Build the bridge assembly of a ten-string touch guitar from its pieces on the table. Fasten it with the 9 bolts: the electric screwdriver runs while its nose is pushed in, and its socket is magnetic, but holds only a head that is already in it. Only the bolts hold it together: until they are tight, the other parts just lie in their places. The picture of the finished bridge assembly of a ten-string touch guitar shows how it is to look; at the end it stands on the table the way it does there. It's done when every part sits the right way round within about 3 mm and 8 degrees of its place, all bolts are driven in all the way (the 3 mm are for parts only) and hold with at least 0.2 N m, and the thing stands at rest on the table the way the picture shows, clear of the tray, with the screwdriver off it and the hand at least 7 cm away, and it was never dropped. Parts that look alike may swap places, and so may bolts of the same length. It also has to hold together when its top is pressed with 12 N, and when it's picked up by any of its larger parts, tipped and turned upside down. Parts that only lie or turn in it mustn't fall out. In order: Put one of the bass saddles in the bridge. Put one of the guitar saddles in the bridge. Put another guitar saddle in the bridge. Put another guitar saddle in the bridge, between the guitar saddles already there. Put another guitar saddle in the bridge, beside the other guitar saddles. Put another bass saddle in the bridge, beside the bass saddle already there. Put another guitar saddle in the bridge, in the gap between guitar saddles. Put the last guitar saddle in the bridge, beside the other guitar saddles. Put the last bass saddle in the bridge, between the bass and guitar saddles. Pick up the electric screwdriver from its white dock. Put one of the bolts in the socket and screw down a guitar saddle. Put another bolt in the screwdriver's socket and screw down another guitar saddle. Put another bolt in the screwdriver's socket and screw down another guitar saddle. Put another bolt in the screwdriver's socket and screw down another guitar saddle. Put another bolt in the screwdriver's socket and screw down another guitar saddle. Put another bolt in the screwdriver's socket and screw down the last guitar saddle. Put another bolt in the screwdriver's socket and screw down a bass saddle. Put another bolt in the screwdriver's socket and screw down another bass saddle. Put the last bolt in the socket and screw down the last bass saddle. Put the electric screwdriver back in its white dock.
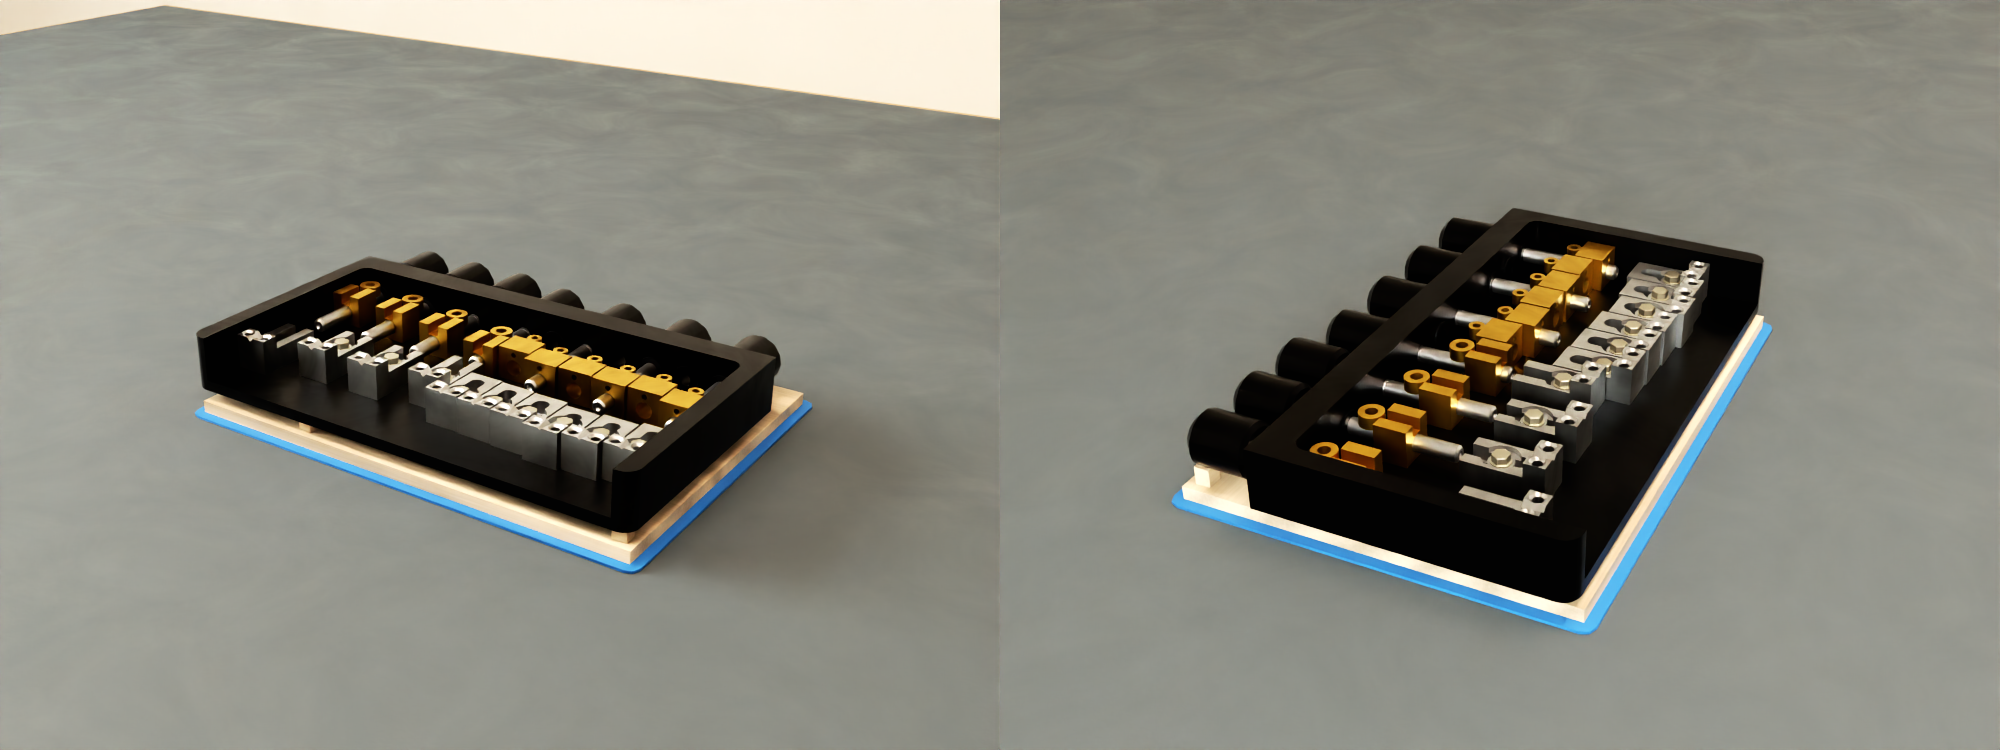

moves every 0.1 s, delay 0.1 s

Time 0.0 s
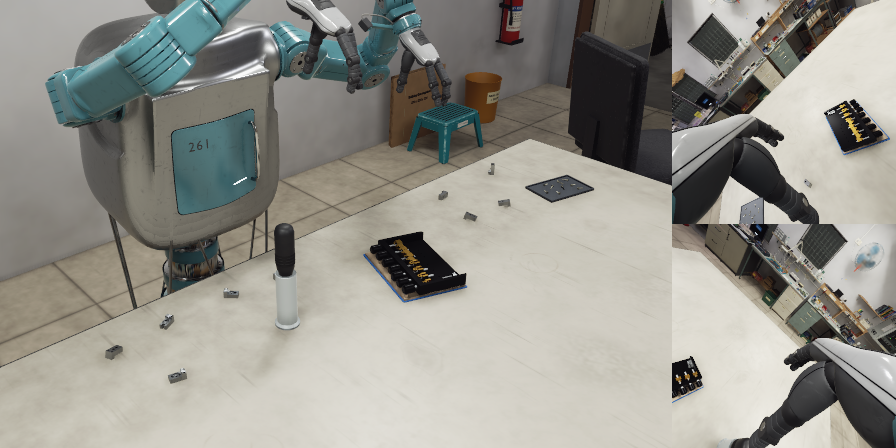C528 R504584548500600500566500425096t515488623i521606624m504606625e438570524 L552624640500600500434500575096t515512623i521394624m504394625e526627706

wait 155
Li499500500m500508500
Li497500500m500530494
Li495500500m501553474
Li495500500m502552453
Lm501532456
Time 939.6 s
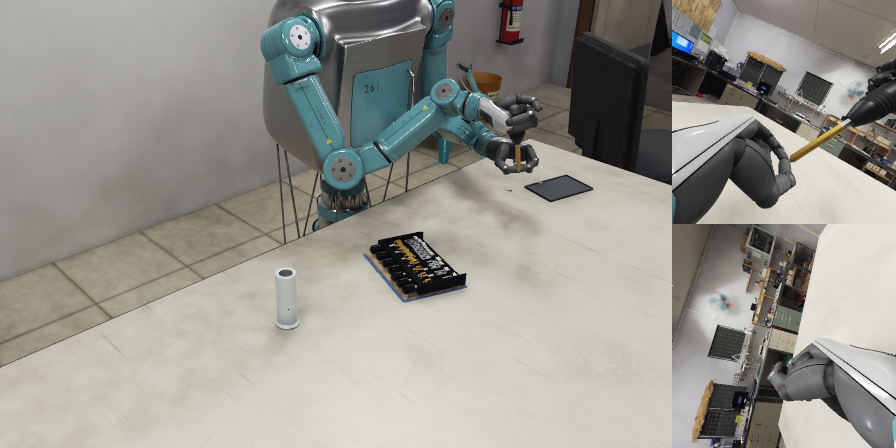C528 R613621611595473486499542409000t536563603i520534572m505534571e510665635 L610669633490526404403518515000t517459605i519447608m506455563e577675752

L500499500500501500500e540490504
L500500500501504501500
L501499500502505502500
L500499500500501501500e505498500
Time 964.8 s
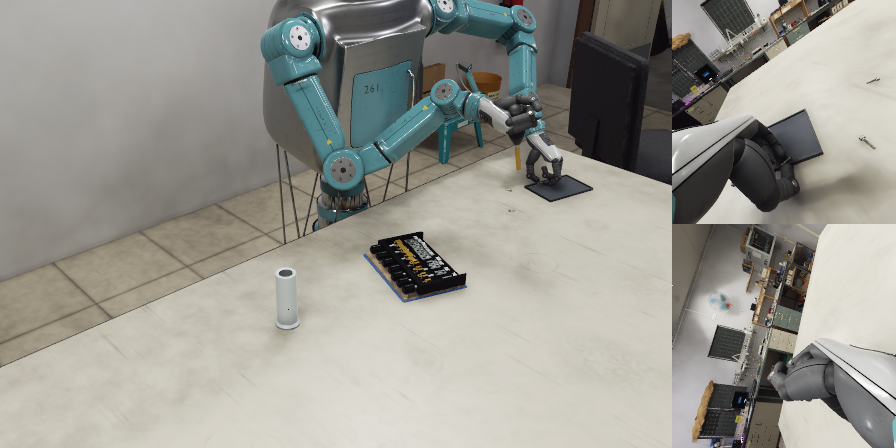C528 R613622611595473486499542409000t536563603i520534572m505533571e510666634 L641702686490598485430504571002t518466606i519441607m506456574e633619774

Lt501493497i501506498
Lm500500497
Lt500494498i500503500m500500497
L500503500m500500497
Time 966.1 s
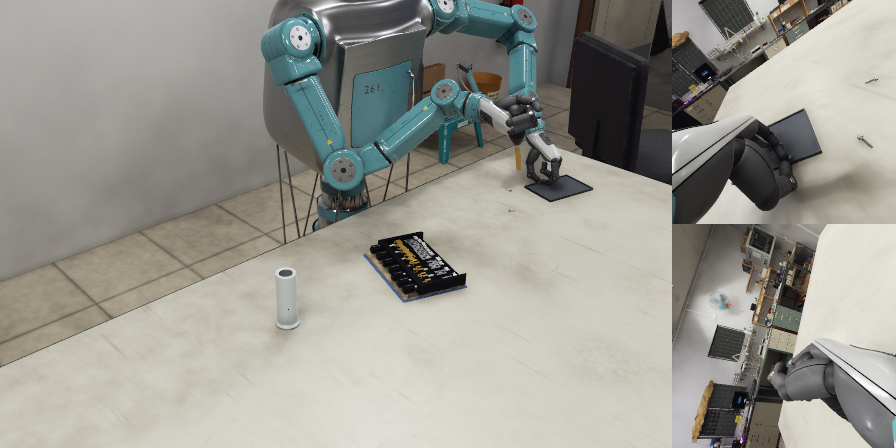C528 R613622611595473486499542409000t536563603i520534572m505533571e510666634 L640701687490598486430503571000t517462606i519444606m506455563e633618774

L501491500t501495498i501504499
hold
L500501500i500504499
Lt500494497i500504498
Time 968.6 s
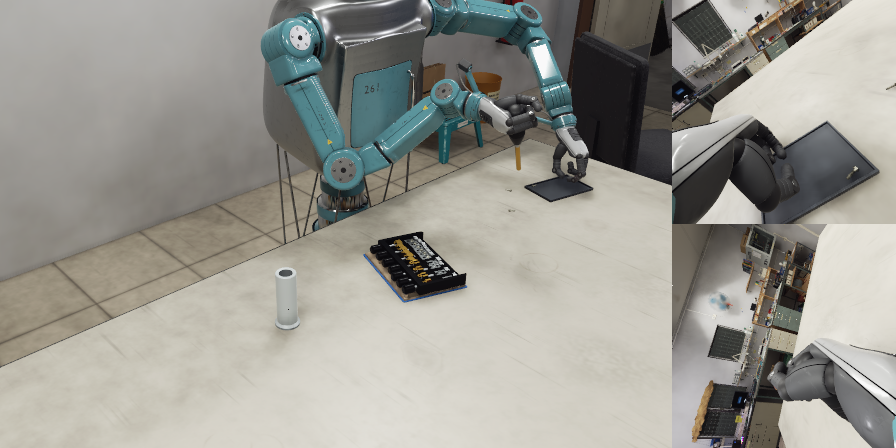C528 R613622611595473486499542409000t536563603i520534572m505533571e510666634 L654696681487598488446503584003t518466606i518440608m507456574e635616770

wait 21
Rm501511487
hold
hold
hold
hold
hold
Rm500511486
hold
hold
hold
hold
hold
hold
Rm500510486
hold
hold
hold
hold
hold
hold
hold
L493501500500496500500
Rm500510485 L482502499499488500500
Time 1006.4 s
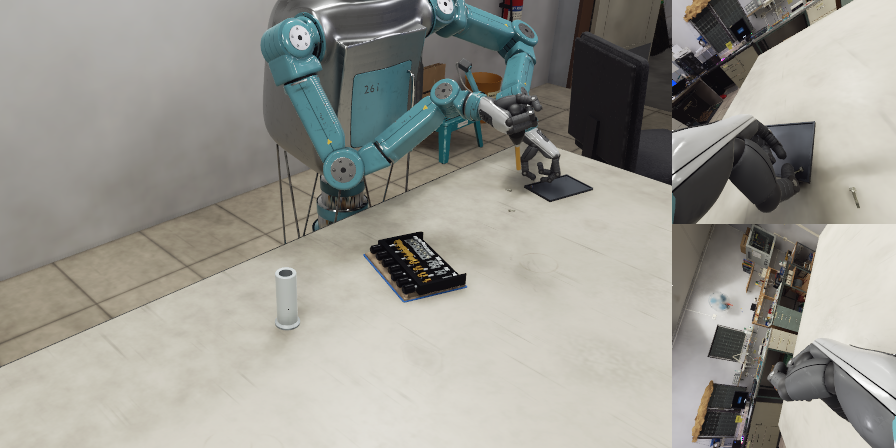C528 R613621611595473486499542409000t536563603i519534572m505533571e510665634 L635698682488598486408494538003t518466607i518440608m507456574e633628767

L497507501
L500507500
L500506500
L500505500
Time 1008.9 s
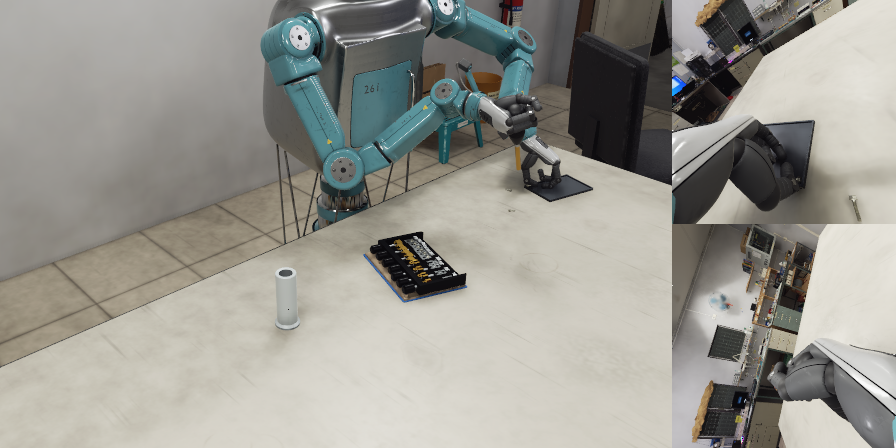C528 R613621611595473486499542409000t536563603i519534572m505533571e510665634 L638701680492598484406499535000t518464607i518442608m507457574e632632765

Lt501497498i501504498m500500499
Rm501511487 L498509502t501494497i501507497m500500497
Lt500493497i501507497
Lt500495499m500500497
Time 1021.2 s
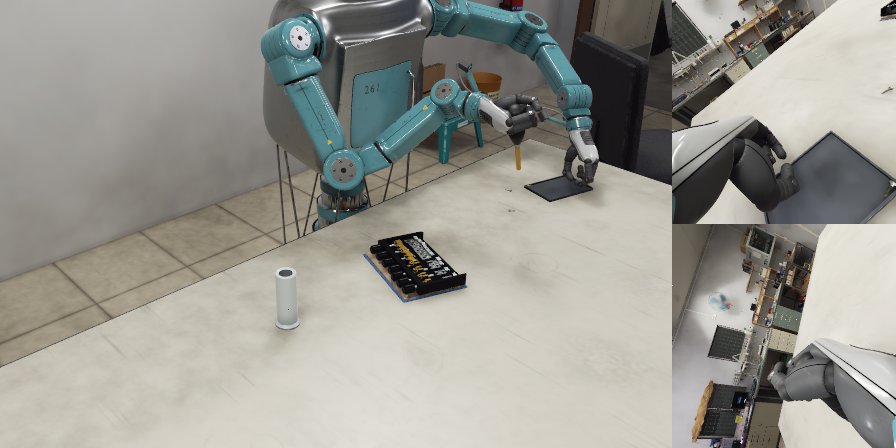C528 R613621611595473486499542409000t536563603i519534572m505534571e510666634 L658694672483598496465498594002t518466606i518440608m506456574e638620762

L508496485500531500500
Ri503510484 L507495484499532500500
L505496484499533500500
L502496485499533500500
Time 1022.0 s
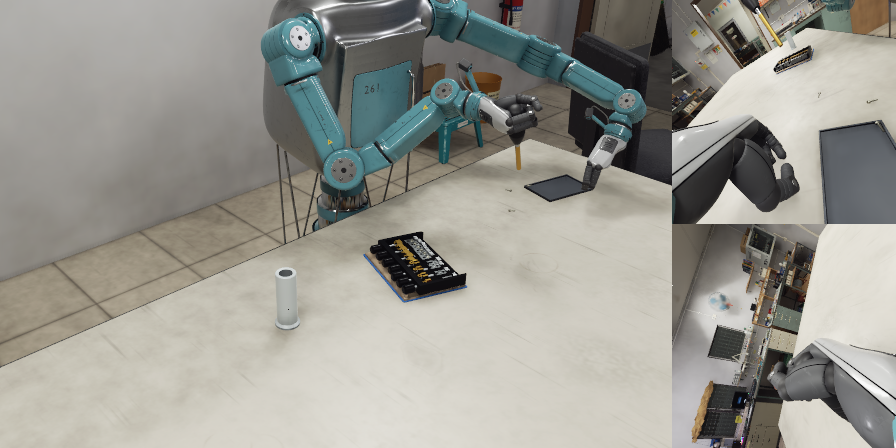C528 R613621611595473486499542409000t536563603i520534572m505533571e511666634 L661691660485598509555501584002t518466606i518440608m506456574e639627728

L487500503500532500500
L485500506501533500500
L484501508501533500500e492494475
L484502509501532500500
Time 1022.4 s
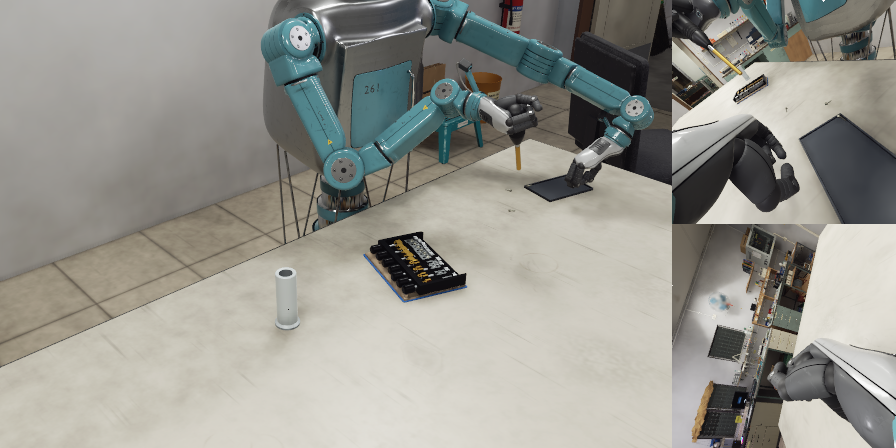C528 R613621611595473486499542409000t536563603i520534572m505534571e510666634 L655691661491598515587501549002t518466606i518440608m506456574e635626712

L485501509500532500500
L484501509500532500500
L485502510500532500500
L485502511501532500500e500498500
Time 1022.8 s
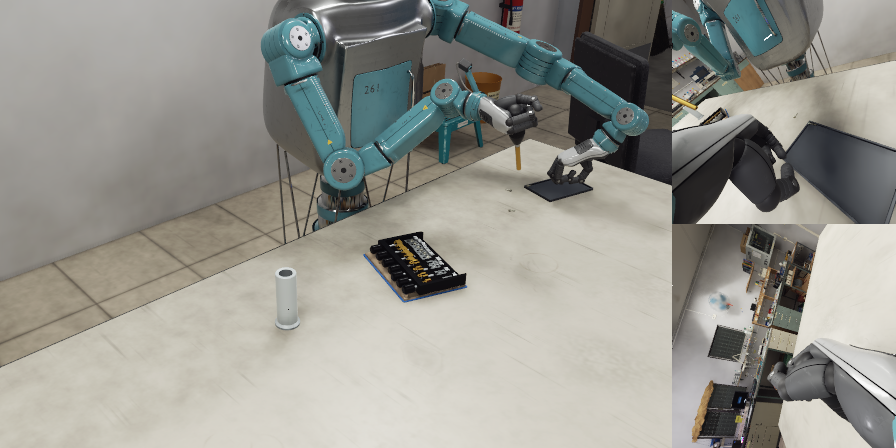C528 R613621611595473486499542409000t536563603i520534572m505534571e510666634 L649692665499599517600501503002t518466606i518440608m506456574e634625707

L485502511501532500500
L485501511500532501500
L485502511500531501500
L485502511501531500500
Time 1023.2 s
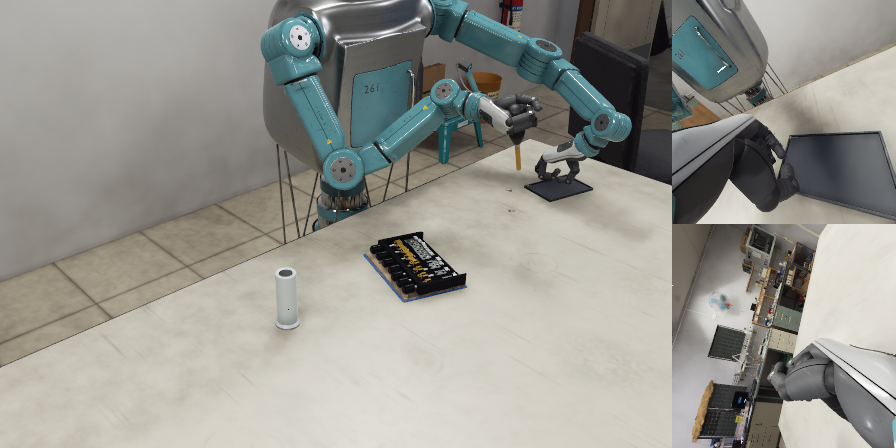C528 R613621611595473486499542409000t536563603i520534572m505534571e510665634 L642692669506599516590501457002t518466606i518440608m506456574e634625709

L485502512501532500500e505492505
L486502513501532500500
L486501513501531501500e506486503
L486502512500531501500
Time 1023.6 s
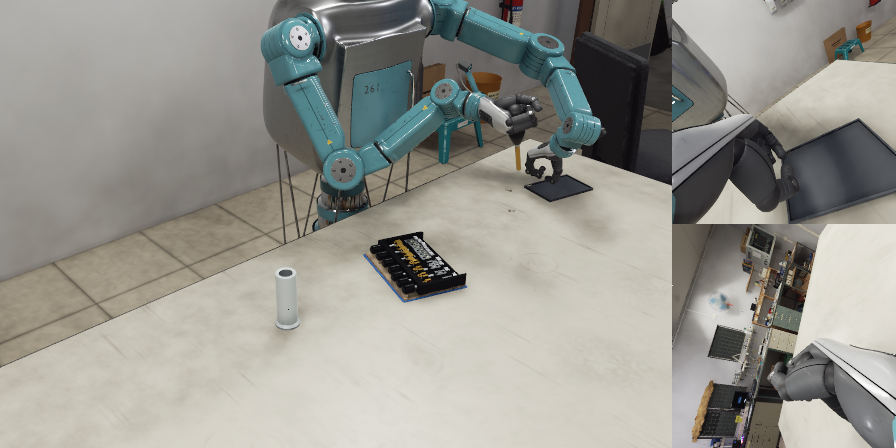C528 R613621611595473486499542409000t536563603i520534572m505534571e510666634 L636693674513598512561502420002t518466606i518440608m506456574e636623711

L486502511500532500500e504488502
L486502512501532500500e503486499
L487502512501531500500
L487502513501531501500
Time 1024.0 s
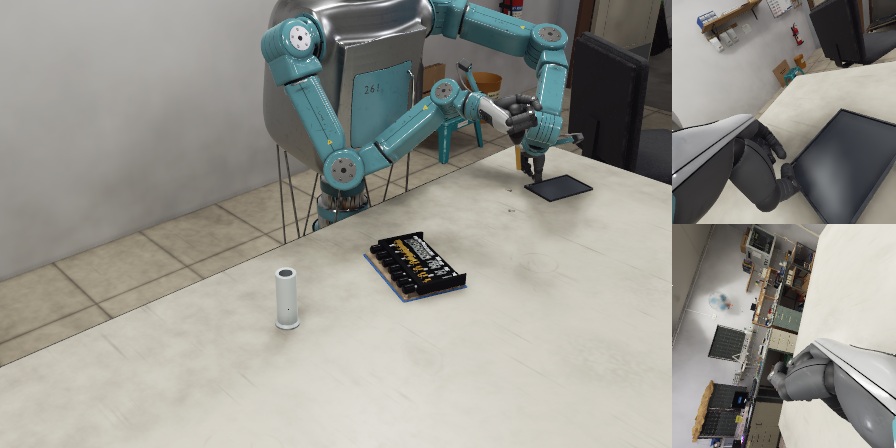C528 R613621611595472486499542409000t536563603i520534572m505534571e510666634 L630694680518598505517502402002t518466606i518440608m506456574e638617712

L488502513501532501500
L488502513501532500500e502494503
L488502513500531500500
L488502513500531500500
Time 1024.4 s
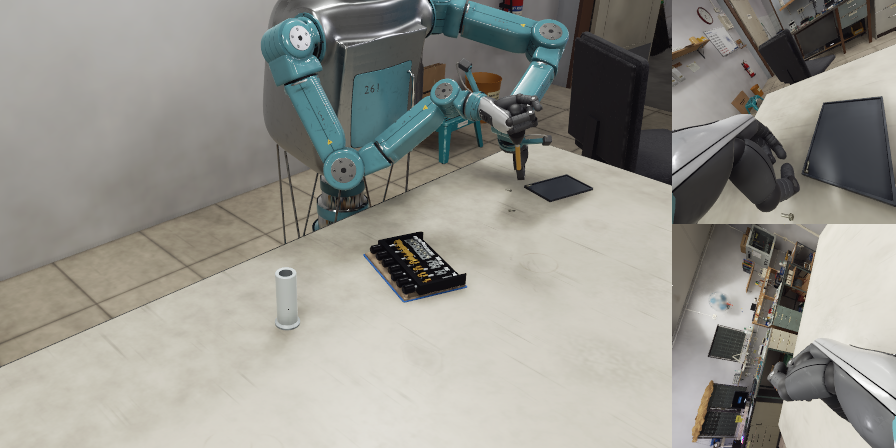C528 R613621611595472486499542409000t536563603i520534572m505534571e510666634 L625695685518598497470503405002t518466606i518440608m506456574e639615714

L488503514501532500500
L488502513501529500500
L490501510500523500500
L493501506500515500500
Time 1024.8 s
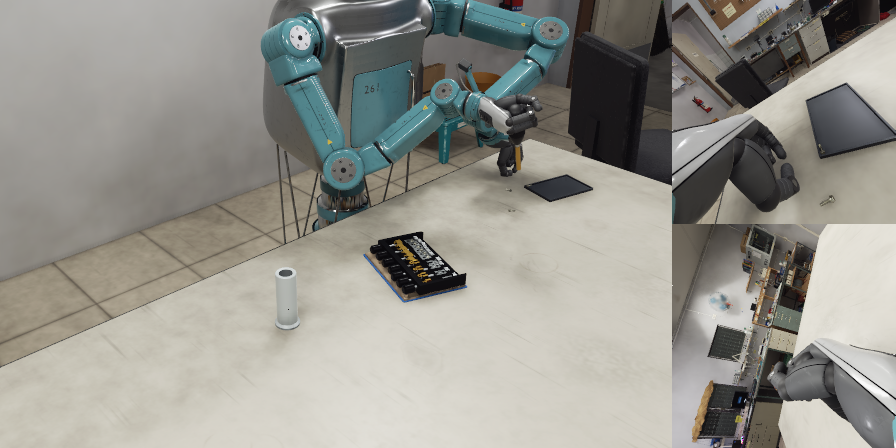C528 R613621611595473486499542409000t536563603i520534572m505534571e510666634 L620696691515598491432503426002t518466606i518440608m506456574e640614715

L497501503500507500500
hold
hold
hold
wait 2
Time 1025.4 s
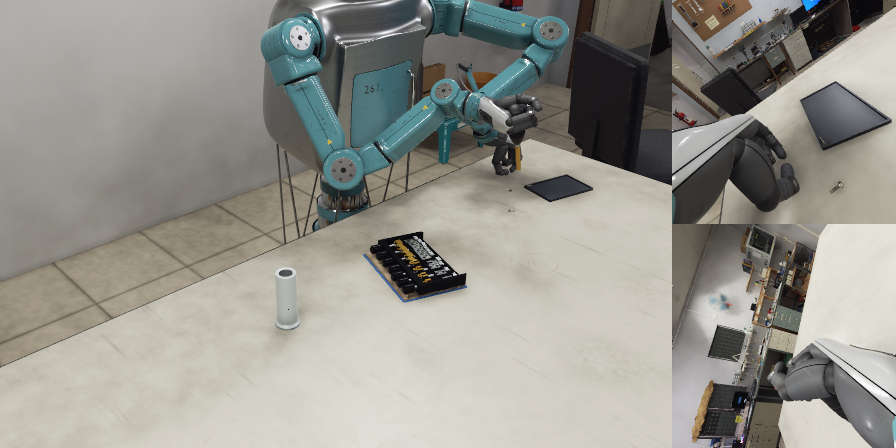C528 R613621611595473486499542409000t536563603i520534572m505534571e510665634 L619696692514598489425503433002t518466606i518440608m506456574e640614716

hold
hold
hold
Rm501511486
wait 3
L499500492500501500500
L497501480500502500500
L494503470500503500500
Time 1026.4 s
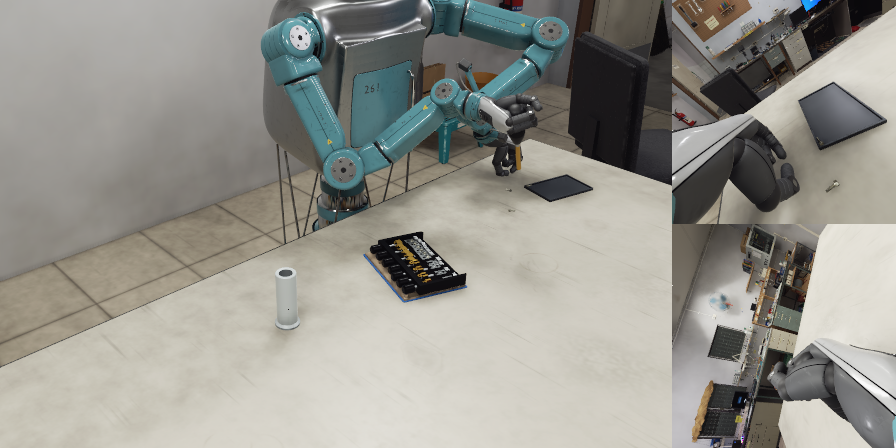C528 R613621611595473486499542409000t536563603i520534572m506534571e510665634 L619696689514598489425503434002t518466606i518440608m506456574e640614715

Rm500511486 L493506465500504500500
L494508473
Ri501510484 L497508488
L499507498
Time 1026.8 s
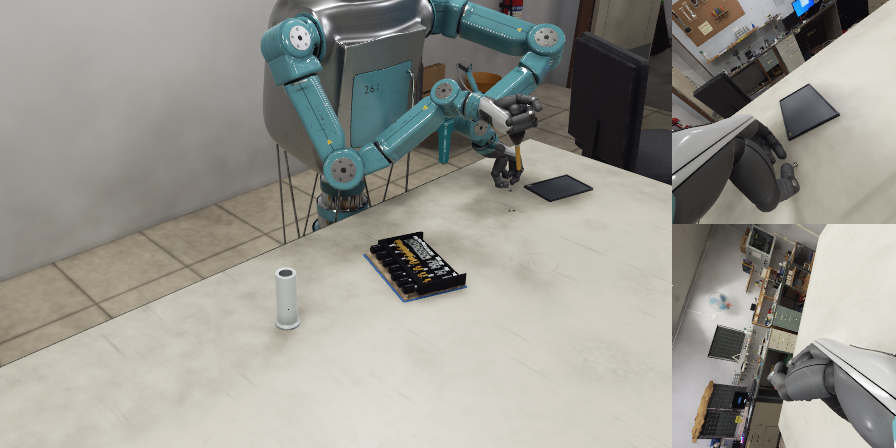C528 R613621611595473486499542409000t536563603i520534572m506534571e510665634 L616699677514598489422504437002t518466606i518440608m506456574e635616705

L499507500
L499507500
L500506500
L500504500
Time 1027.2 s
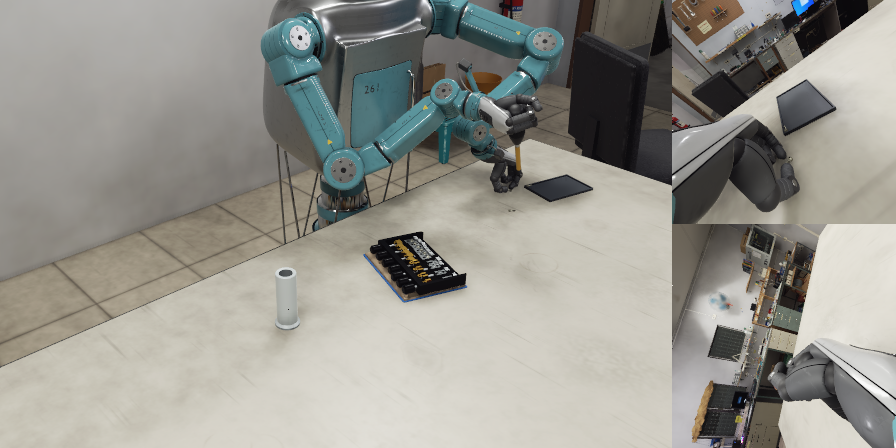C528 R613621611595473486499542409000t535563603i519534572m506534571e510665634 L616702677514598488422503437002t518465606i518440608m506456574e634618704

Ri502510484 L500505501t500501501
hold
Lt500500501i500501500
Lt500497499i500504498m500500498
Lt500494498i501507497m500500497
Ri503510485 L501504501m500500497
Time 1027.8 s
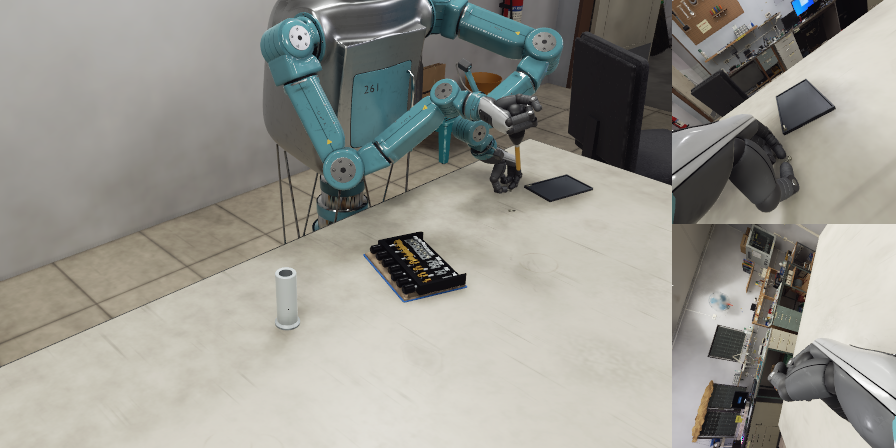C528 R613621611595473486499542409000t535563603i519534572m506534571e510665634 L616702677513598488422503437001t518465605i518441607m506456574e634618704

Lt501495499i501505498m500500497
Lm500500497
Lt500497500m500500497
Lt500497500i500503500m500500497
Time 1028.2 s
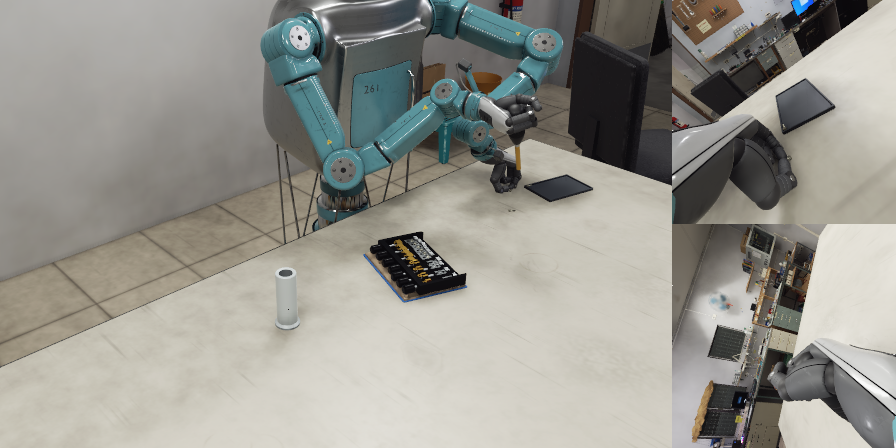C528 R613621611595473486499542409000t536563603i520535572m506534571e510666634 L616703677513598488422503437000t518460603i519446605m506456570e634618704

Lt500496500m500500497
Li500504499m500500497
Ri502510484 Lt501495499i501504499m500500497
L501501501i501505498
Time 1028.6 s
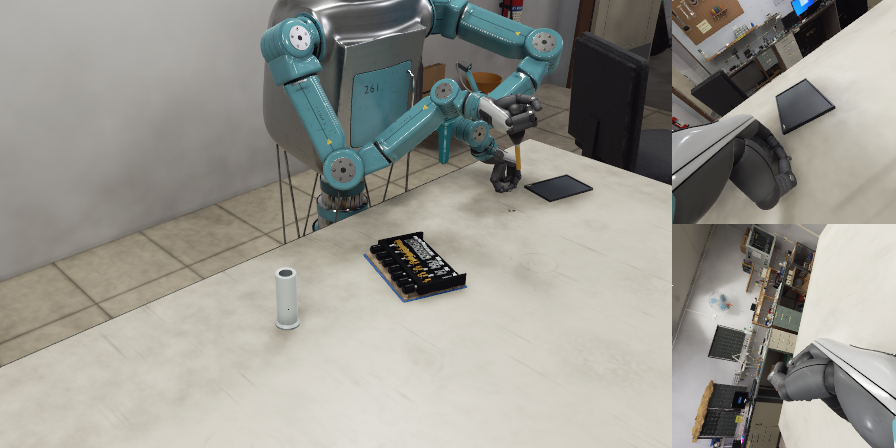C528 R613621611595472486499542409000t536563603i520535572m506534571e510665634 L616703677514598488422503437000t518460604i519446606m506456566e634618704

L501498500t501496499i501504498m500499498
Rm500511486 L501495500t500499500i500502500m500499500
L500492500i500501500m500500502
L500490501i500502499m500500503e501490498
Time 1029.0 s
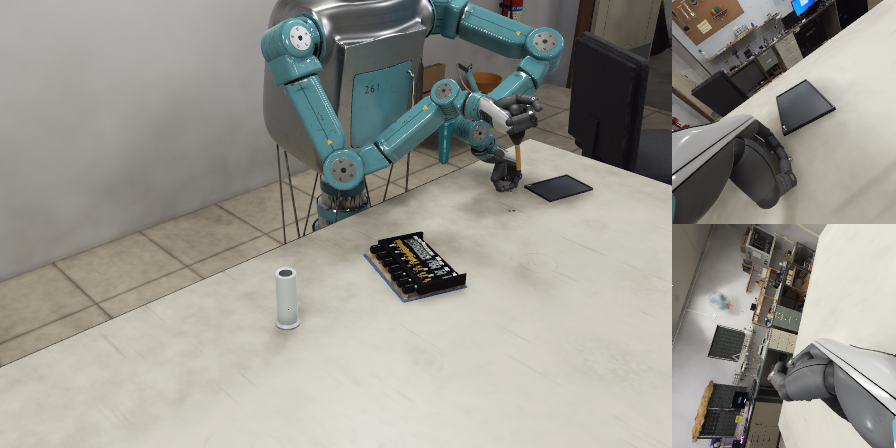C528 R613621611595473486499542409000t536563603i520535572m506534571e510666634 L616702677513598488422503437000t518459605i519446606m506456563e635618704

L500490501t500497499i500503499
L500494500t500496499i500504498
Lt500496498i501504498
Lt500495497i501505497m500500499
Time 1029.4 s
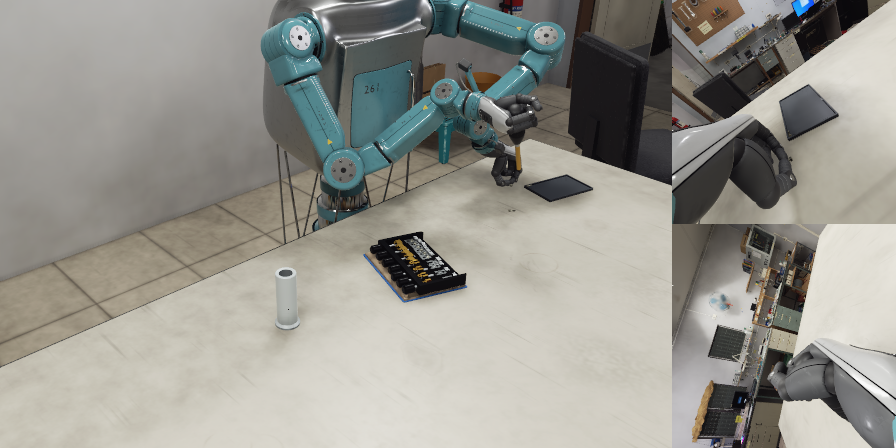C528 R613621611595472486499542409000t536563603i520534572m505534571e510665634 L616698677514598488422503437000t518459605i519446607m506456566e635614704

Lt500494497i501506497
Lm500500498
Lm500499498
Lt501493496i501507496
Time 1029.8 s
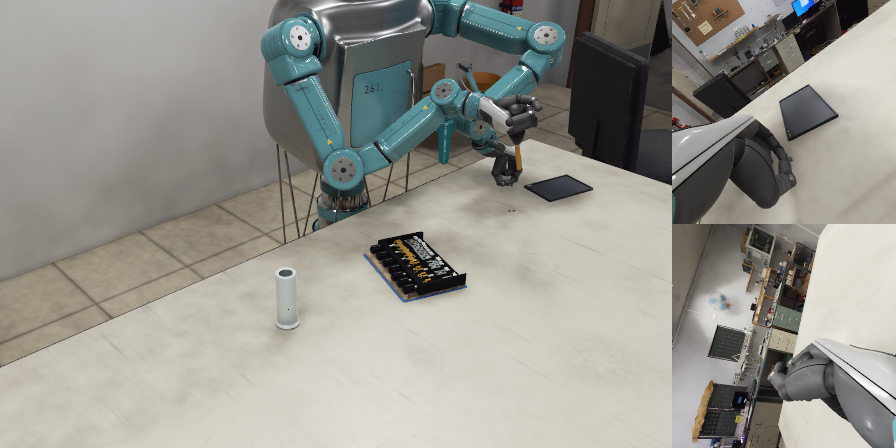C528 R613621611595473486499542409000t536563603i520534572m505534571e510665634 L616698677514598488422503437000t518459605i519446607m506456565e635614704

hold
Lm500500499
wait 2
L500499500500499500500
L500497500500495500500
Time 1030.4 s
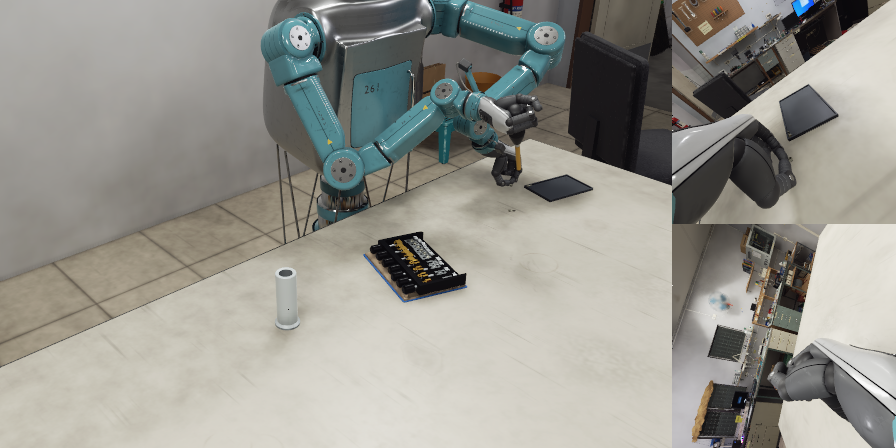C528 R613621611595473486499542409000t536563603i520534572m505534571e510665634 L616698677514598488422503437000t518459605i519447607m506455563e635614704

L500496500501490501500
L501495499501486501500
L502494499501483501500e500496498
L502493499501482502500e499491496
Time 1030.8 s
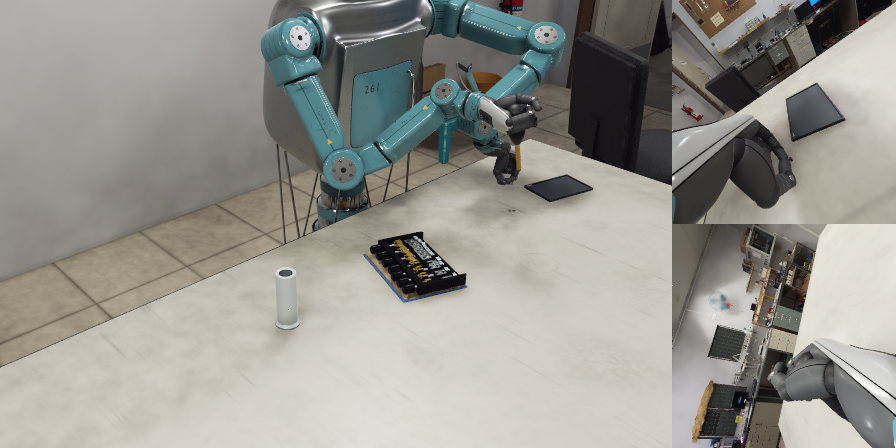C528 R613621611595473486499542409000t536563603i520534572m505534571e510665634 L616696677514599491431503428000t518459605i519447607m506455563e635614704

L501492499501482502500e500489496
L501493499501482502500
L502493499501482502500
L503493499500482501500
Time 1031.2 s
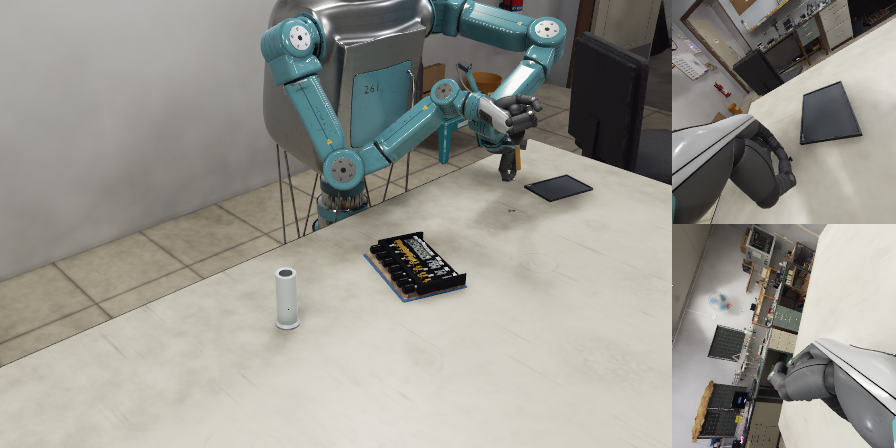C528 R613621611595473486499542409000t536563603i520534572m505534571e510666634 L617693677513599496453503412000t518459605i519447607m506455563e635611703

L503494499500483501500
L503494499500483502500
L503494499500482502500
L503494499500482502500
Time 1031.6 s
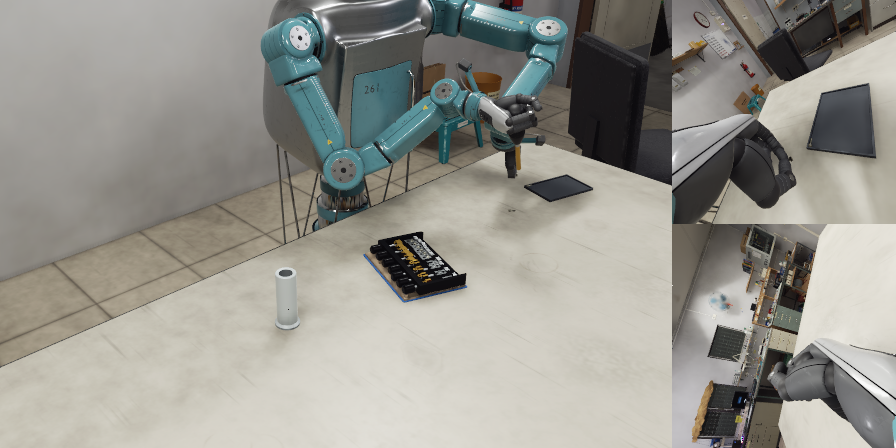C528 R613621611595473486499542409000t536563603i520534572m505534571e510666634 L618691676511599499477502403000t518459605i519447607m506455563e636611705

L503494499500482502500
L504494499500482502500e503496505
L504493498499482502500
L505493498499482502500
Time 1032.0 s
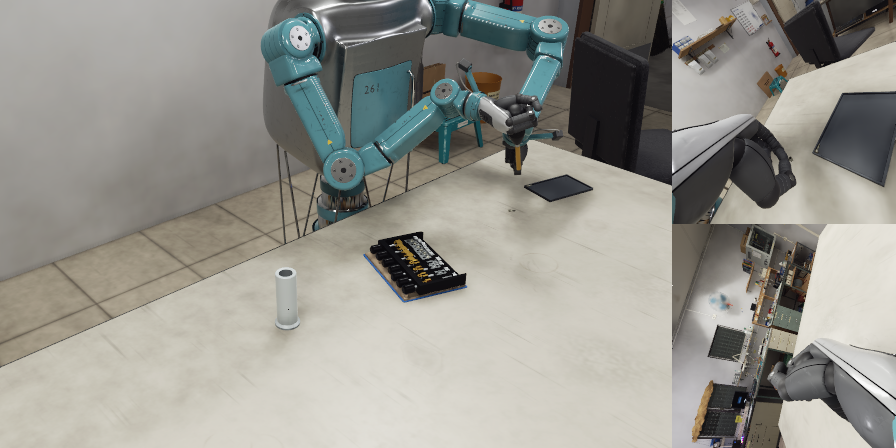C528 R613621611595473486499542409000t536563603i520534572m505534571e510666634 L619688676508600502504502400000t518459605i519447607m506455563e637611707

L505494499499482502500
L504495499499483501500
L504495499499483501500
L504494499499482502500
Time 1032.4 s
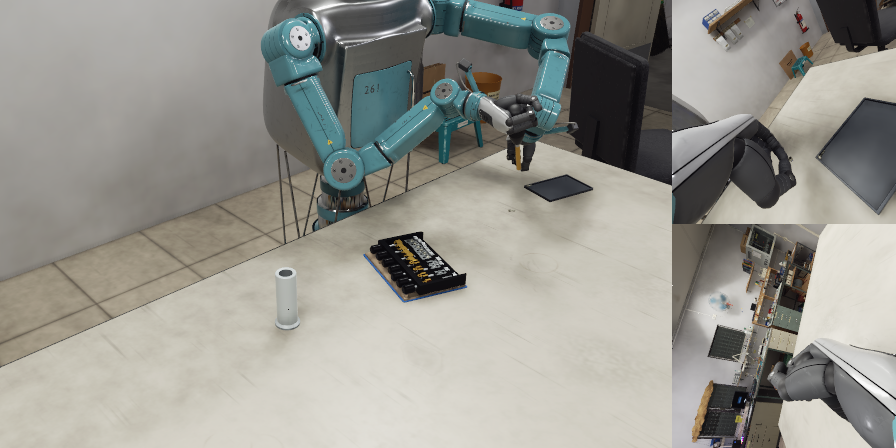C528 R613621611595473486499542409000t536563603i520534572m505534571e510666634 L621685675505600502530501405000t518459605i519447607m506455563e639610711

L505494499499482502500
L505495499499482501500
L505496498499482501500e503497509
L505496499499482501500
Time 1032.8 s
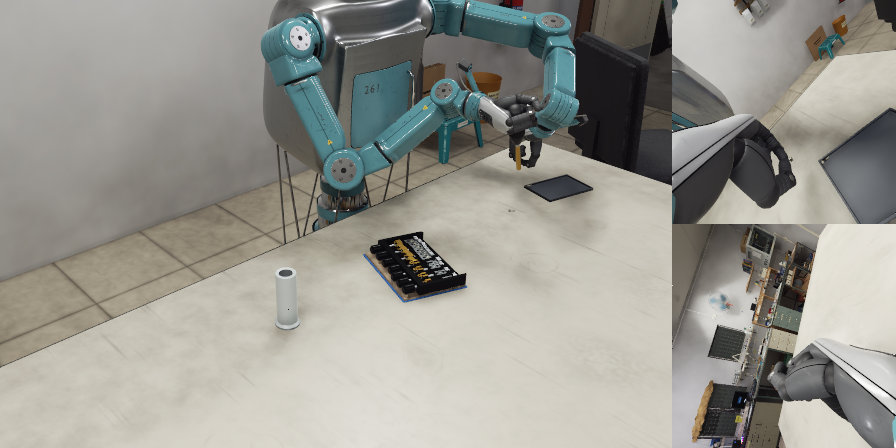C528 R613621611595473486499542409000t536563603i520534572m505534571e510666634 L623683674503600502554500416000t518459605i519447607m506455563e640611715

L505496499498484501500
L505497499498487501500
L503498499499491501500
L501500500500495501500
